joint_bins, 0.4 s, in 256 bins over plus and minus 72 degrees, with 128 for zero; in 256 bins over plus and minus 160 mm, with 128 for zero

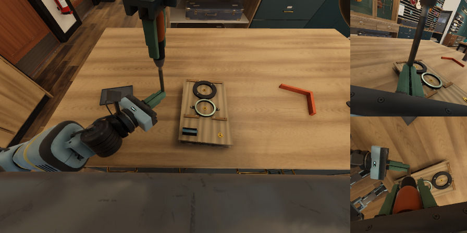R joints 144 4 -83 78 -70 101 2, 482 43 296, 1 3 -100, 97 -26 0, 37. L joints 72 47 -68 139 -15 -44 -112, 475 50 142, 77 -63 -9, -63 -77 0, 2. Torso joints 326. Base. Camera 208 1 451, 51 1 -86, 1 -100 0

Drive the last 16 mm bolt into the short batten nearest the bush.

128 128 128 128 128 128 128 1 128 128 128 128 128 128 128 37 128 128 128 128
